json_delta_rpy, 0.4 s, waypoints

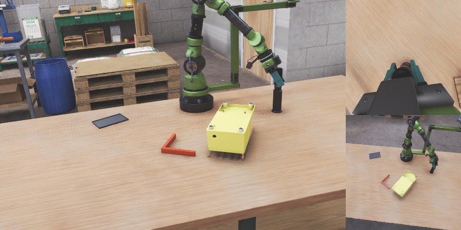R 207 336 141, 26 43 -87, 86 -52 0, 38. Camera 1510 -410 604, -91 17 -38, 21 97 -7

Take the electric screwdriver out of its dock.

{"arm": {"position": {"x": -1.0, "y": -1.0, "z": 28.6}, "rotation": {"roll": -0.1, "pitch": 0.0, "yaw": 0.0}, "grip": 0.00}}
